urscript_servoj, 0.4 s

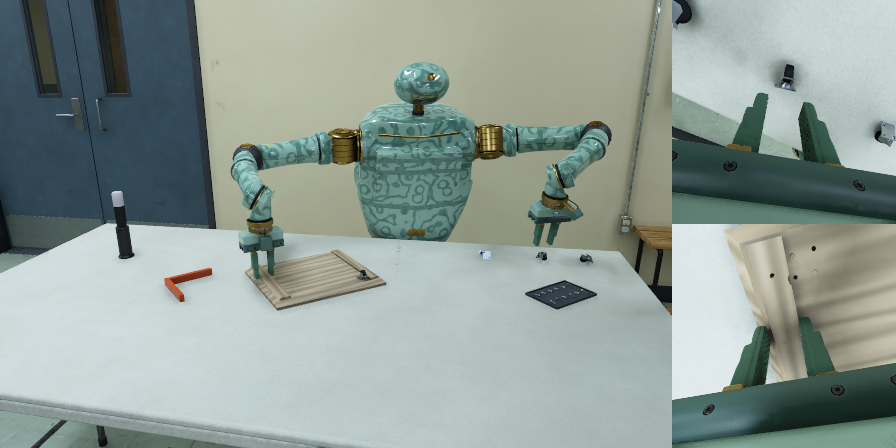R joints 97 76 -92 94 -122 96 144, 496 -478 31, 0 0 -100, -42 91 0, 30. L joints 126 73 -123 124 -112 99 25, 386 334 57, -22 -3 -98, 14 -99 0, 32. Torso joints 191. Base. Camera 1797 -310 578, -95 2 -30, 3 100 -2
servoj([1.6895, 1.3330, -1.6035, 1.6413, -2.1245, 1.6724, 2.5177]) # right
rq_move(185) # right
servoj([2.2056, 1.2749, -2.1540, 2.1608, -1.9532, 1.7364, 0.4283]) # left
rq_move(181) # left
set_torso([0.191])
set_base([0.000, 0.000, 0.0000])

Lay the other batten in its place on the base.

servoj([1.6889, 1.3348, -1.6027, 1.6467, -2.1261, 1.6719, 2.5207]) # right
rq_move(151) # right
